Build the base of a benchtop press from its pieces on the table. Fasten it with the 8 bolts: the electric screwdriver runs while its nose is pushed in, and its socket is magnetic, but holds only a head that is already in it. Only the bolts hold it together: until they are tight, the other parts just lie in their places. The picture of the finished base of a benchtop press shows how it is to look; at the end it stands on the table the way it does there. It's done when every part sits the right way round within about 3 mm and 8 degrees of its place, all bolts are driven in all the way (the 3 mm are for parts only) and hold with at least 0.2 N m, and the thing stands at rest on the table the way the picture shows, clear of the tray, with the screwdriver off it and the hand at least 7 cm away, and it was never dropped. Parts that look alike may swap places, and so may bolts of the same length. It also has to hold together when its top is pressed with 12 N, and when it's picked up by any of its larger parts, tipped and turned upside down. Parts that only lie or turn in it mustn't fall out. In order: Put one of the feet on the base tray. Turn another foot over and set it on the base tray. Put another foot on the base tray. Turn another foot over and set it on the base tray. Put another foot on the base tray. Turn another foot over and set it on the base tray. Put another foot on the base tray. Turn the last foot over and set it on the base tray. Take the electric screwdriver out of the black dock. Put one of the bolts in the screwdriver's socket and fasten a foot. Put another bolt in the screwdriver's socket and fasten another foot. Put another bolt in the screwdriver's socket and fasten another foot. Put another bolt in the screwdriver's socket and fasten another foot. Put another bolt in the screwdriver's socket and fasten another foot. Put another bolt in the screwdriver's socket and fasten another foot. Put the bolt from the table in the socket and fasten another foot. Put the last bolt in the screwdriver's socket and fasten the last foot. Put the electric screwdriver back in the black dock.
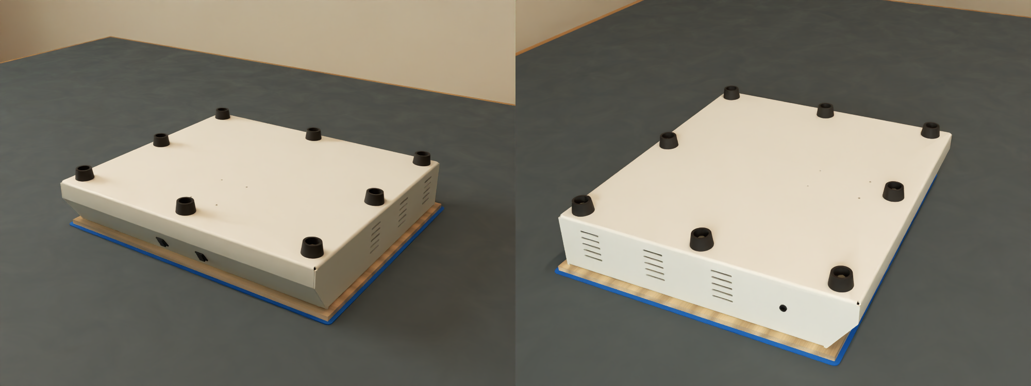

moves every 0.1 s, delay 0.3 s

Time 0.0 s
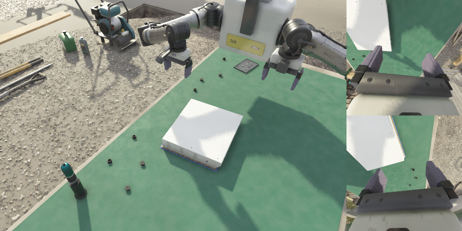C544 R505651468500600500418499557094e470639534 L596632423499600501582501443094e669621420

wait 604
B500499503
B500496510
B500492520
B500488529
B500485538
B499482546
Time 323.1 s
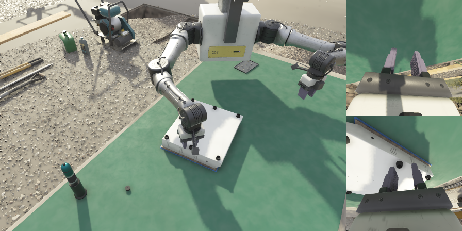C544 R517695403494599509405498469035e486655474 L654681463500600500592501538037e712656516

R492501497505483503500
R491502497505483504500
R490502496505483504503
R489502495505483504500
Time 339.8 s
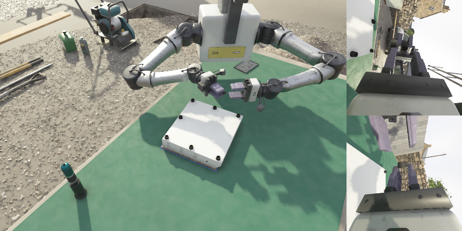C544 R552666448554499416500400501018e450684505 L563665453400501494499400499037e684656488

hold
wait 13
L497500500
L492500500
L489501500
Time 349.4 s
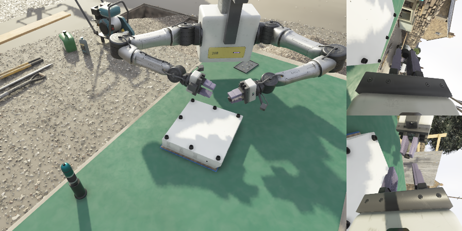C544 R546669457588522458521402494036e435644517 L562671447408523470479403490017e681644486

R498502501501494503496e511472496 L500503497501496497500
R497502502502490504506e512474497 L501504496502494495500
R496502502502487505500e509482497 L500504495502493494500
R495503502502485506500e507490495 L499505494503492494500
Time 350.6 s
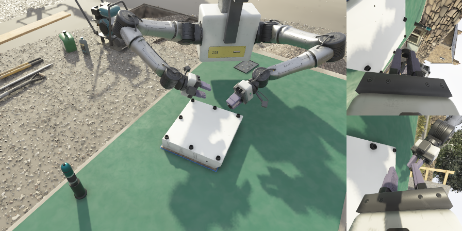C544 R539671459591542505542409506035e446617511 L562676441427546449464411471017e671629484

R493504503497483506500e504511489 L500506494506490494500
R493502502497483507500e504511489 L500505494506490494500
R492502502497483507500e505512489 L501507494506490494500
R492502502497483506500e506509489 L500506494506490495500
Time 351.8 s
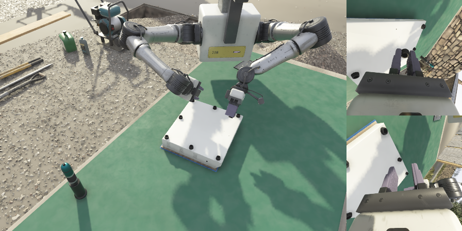C544 R528675461549569553542428554035e455623498 L562684432469576443468435431017e646613483

R491502500493483502500e506494497 L499506496508490497500e485502498
R492503500493483502500 L499506496507490498500
R492503499493483502500 L500505495507490498500
R492503499493483501500 L500505495508490498500
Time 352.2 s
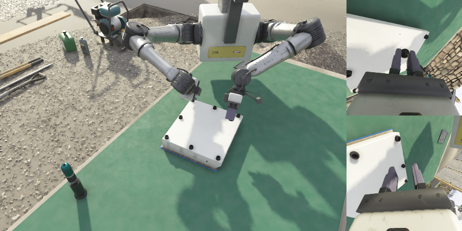C544 R524676461530576557530436570035e458622495 L562687430481584449476445420017e640613482

R491502499493483501500 L499505495508490499500
R491502499493482502500 L499506496508490499500
R492502499493483502500 L499506496508490499500
R493502499493483501500e500495502 L499505495508490500500
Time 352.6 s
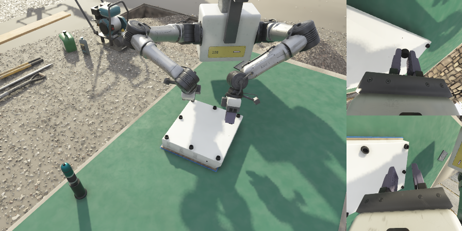C544 R521677461514583554511444582035e460621494 L562689428491590457488456411017e634616480

R492502498493483500500 L499505495508490500500
R492502498493483499500 L499506496508491500500
R492502499493483498500 L499505495508490501500
R493501498493483498500 L498505496508490501500
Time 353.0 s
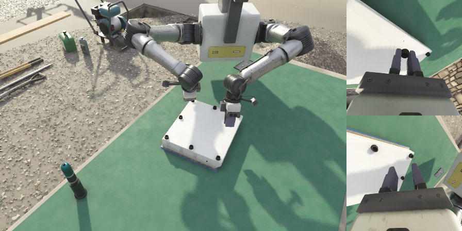C544 R517678460498589546489454588035e460619495 L561692426497595468502468405017e630621479

R493502498493483498500 L498505496508490501500
R493502498494483497500e493500507 L499505495508490501500
R493502498494483496500 L499505495508490501500e489510499
R494501498494483495500 L498505496507491501500
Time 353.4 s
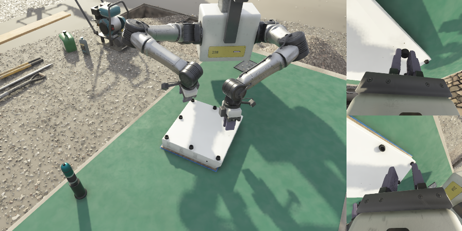C544 R514679459490593535465464586035e458620496 L561694424500598480517480403017e627626477

R494502499495483495500 L499503497506492501500
R493502499495483495500 L499503498506494501500
R494502498495483495500 L499503498505495501500
R495502498495483495500 L499502498503496500500
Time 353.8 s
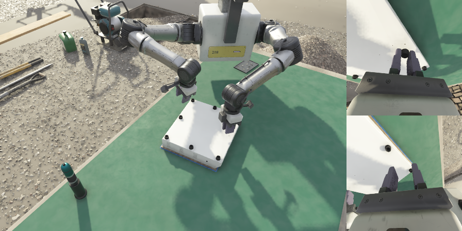C544 R511679458488597523441475577035e454620500 L560696422501600492531492405017e622631476

R494502498495484495500 L500501498502497500500
R494501499495484495500 L500501499
R495501499495483495500e490504511
R496502499495485496500 L500500500500500500500
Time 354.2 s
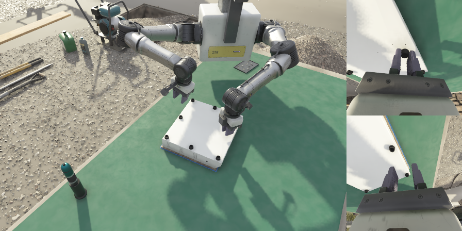C544 R508680457491599513421485560035e449624503 L560697421500600499539499408017e619635476

R496501499496488496500
R497500499497491497500
R498501499498494498500
R499501500499497499500
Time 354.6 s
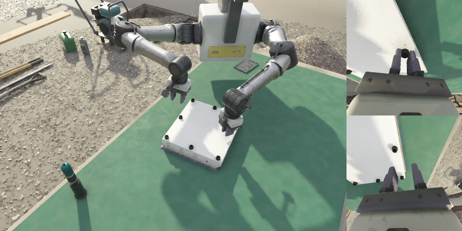C544 R506681457496600503408495540035e445626508 L560698421500600500540500409017e619635476

hold
hold
hold
hold
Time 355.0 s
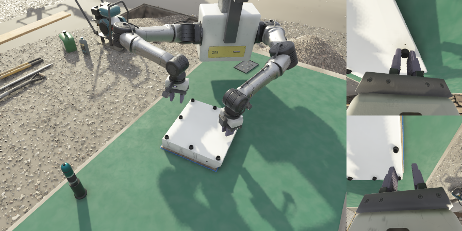C544 R505681457500600500405500531035e443628510 L560698421500600500540500409017e619635476

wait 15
L502504501
L505509502
L505512502
L503512501
L501509501
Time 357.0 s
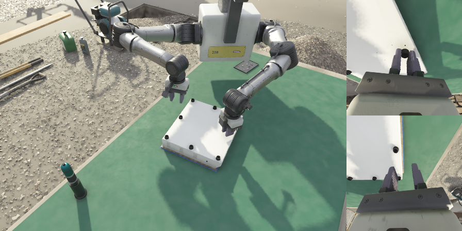C544 R505681457500600500405500531035e443628510 L561699421500600500540500409017e620636476

L500506500
L499503500
hold
hold
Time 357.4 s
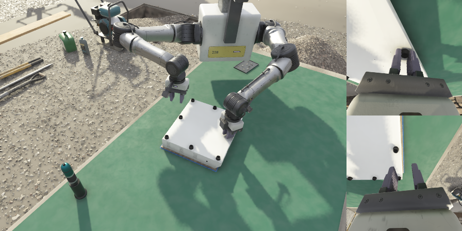C544 R505681457500600500405500531035e443628510 L562703422500600500540500409017e621638475

hold
hold
hold
hold
hold
hold
hold
hold
hold
hold
hold
hold
hold
hold
hold
hold
R500500500
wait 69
L500502500500500500515
L500502500500500500513
hold
hold
hold
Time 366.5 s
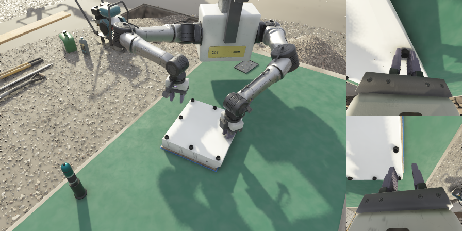C544 R505681456500600500405500531035e443628510 L562703422500600500540501409017e621638475

hold
hold
L500494500
L500487500
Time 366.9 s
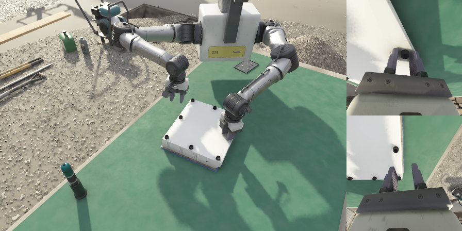C544 R505681457500600500405500531035e443628510 L562704422500600500540501409030e621638475

L500481499e499487502
L500479499
L500482500
L500487501
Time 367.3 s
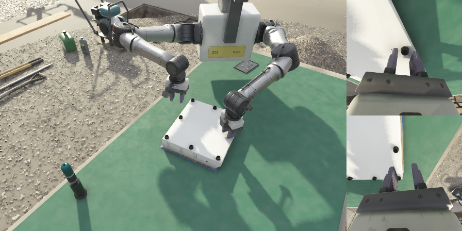C544 R505681457500600500405500531035e443628510 L562700422500600500540500409030e621637475

L500493501
L500497500
hold
hold
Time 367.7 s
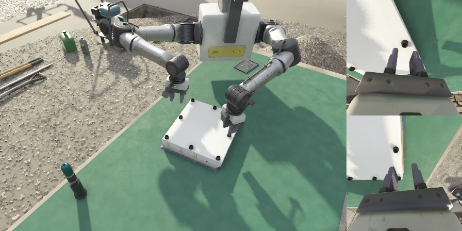C544 R505681457500600500405500531035e443628510 L562693422500600500540500409030e621632476

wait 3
B500500498
B500500494
B500500488
B500500483
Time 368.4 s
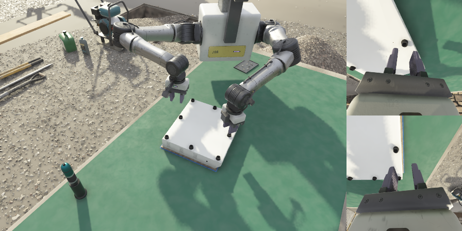C544 R505681457500600500405500531035e443628510 L562693422500600500540500409030e621632476

B500500477
B500500471
B500500466
B500500461
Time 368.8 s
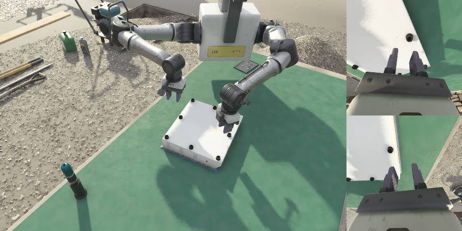C544 R500681460500600500406500535035e441628514 L555693422500600500537500407030e618632475

B500500456
B500500452
B500500447
B500500442
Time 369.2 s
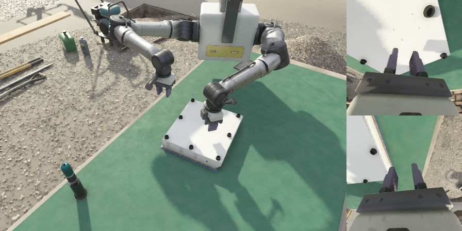C544 R488681468500600500411500545035e435628528 L539693426500600500526500403030e608632471

B500500438
B500500435
B500500431
B500501428
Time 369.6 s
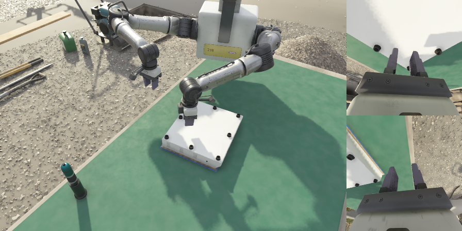C544 R471681485500600500419500559035e429628551 L514693434500600500509500400030e590632467

B500501425
B500500423
B500500420
B500500418
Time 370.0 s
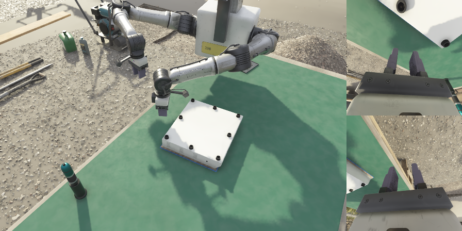C544 R455681509500600500434500575035e428628582 L486693450500600501488501401030e568632466

B500500417
B500500417
B500500416
B500501415
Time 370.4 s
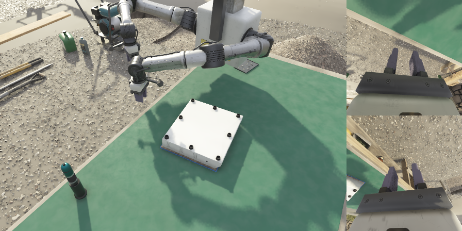C544 R442681540500600500454500589035e434628617 L458693476500600501464501407030e542632471

B500501415
B500500415
B500500416
B500500418
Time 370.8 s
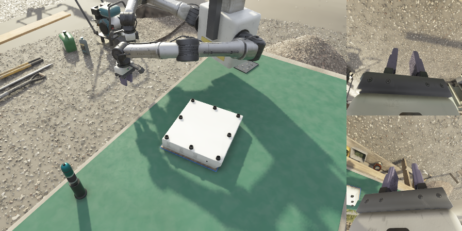C544 R438681575500600500479500598035e450628652 L436693509500600500441501419030e516632483

B500500420
B500500421
B500500423
B500500426
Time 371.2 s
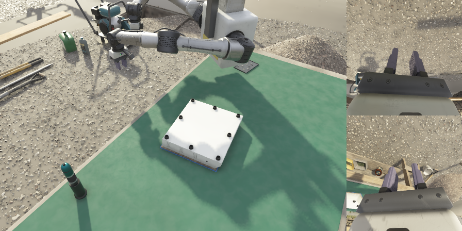C544 R443681610500600500504500600035e474628681 L424693547500600500423501437030e495632501

B500500429
B500500432
B499500436
B499500439
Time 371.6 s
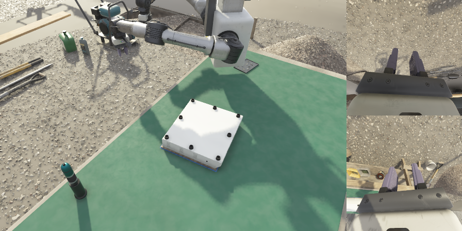C544 R455681640500600500527500596035e502628702 L422693582500600500410501456030e480632522

B500501444
B500500449
B500500453
B500500457
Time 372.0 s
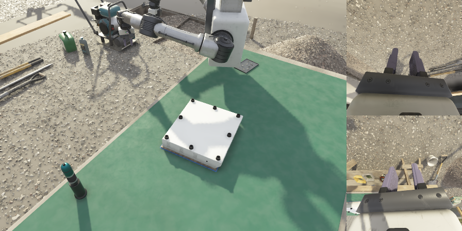C544 R470681662500600500545500589035e529628714 L427693612501600500403501475030e471632542

B500500462
B500500468
B500500474
B500500479
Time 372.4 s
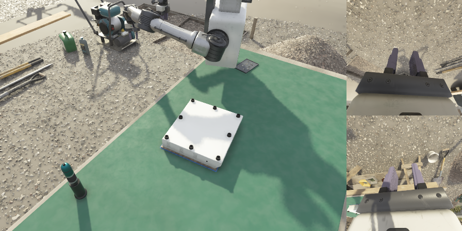C544 R483681676500600500557500582035e550628720 L433693632500600500401500488030e468632558

B500500484
B500500490
B500500496
hold
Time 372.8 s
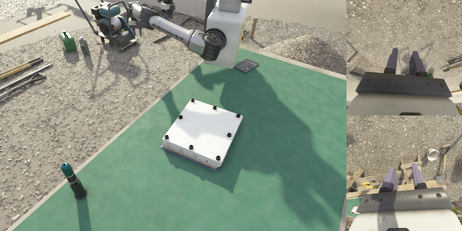C544 R491681683500600500563500577035e562628721 L438693643500600500400500496030e467632567

hold
hold
hold
hold
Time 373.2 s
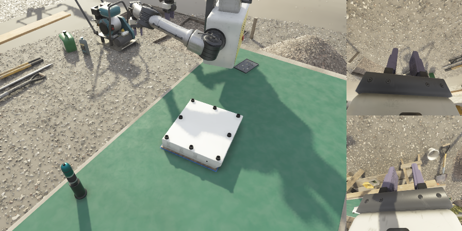C544 R492681683500600500564500577035e565628721 L439693644500600500400500497030e466632569

hold
hold
hold
hold
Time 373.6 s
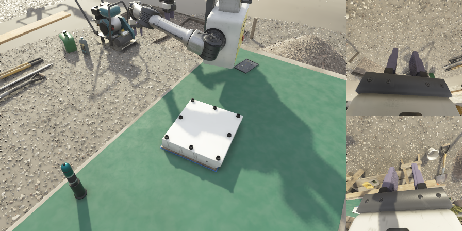C544 R492681684500600500564500577035e565628721 L439693644500600500400500497030e467632568

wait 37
L499500499500500500505
L494500494499501500500
L488500486497501500500
L480500478495501500500
L473500471494502501510
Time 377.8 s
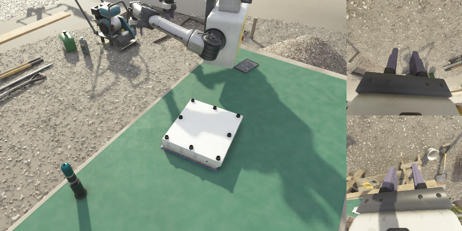C544 R492681684500600500564500577035e565628721 L438693644500600500400500497030e466632568

L467501465493503501500e493501488
L464501461491503500504
L462499459491503500500
L463500459491504501504
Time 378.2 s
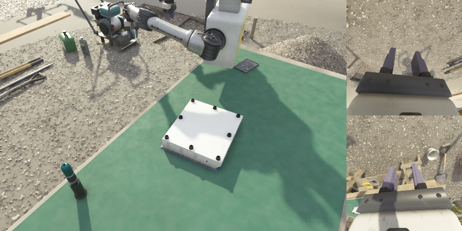C544 R492681684500600500564500577035e565628721 L429693633500600493400500500040e464633564

L462501458491504501500e495504492
L463501458491503501503
L464499457491503501500
L466500456491504501503
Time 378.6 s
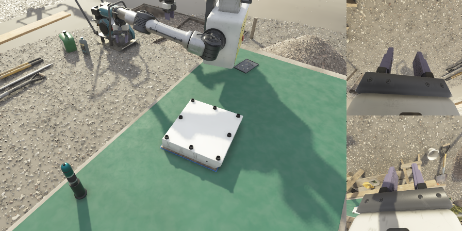C544 R492681684500600500564500577035e565628721 L413693615499598479400500506048e461635559

L469500455491504502500
L470500453491503502500
L472499451491503501500
L474499451492503502500
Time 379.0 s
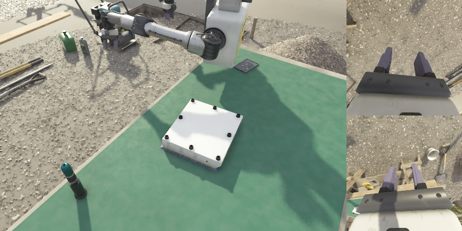C544 R492681684500600500564500577035e565627721 L398693595496594467401500511054e459638556

L476499451492503502500
L478500450491503502505
L480500449491503502500
L481499448492504502500
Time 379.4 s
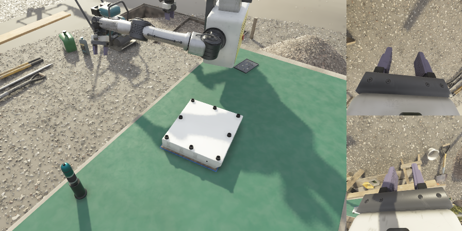C544 R492681684500600500564500577035e565627721 L386692573493589455401500516054e456641549

L482498447492504502500e494503468
L483499447492503502500
L485500447492503502497
L486499447492503502500
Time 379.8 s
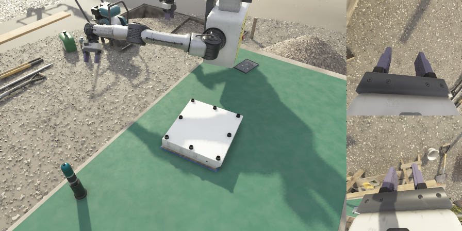C544 R492681684500600500564500577035e565627721 L377692550488582444402500521059e454641538

L488499446492503503500
L491500446492504503507e500504462
Re500501500 L494500446492503503500
L496500445492503502500e503500461
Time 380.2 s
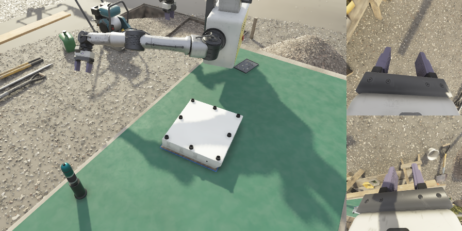C544 R492681684500600500564500577035e565627721 L371692527483575435403500525059e453643525

Re499496500 L497498446492503503500e505502458
L499502445492503503500
L503500445493503503500
L505497444493503503500e512502458
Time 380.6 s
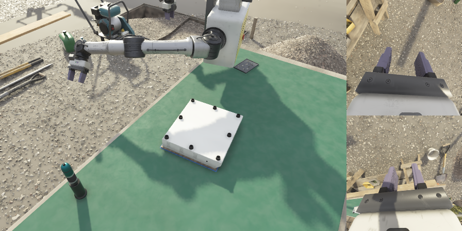C544 R492681684500600500564500577035e565626721 L369691502477565428405500530056e454642508

L504499445493503503500
L505499446492503503500
L507498447492503503500
L508500447493503503500e518507464
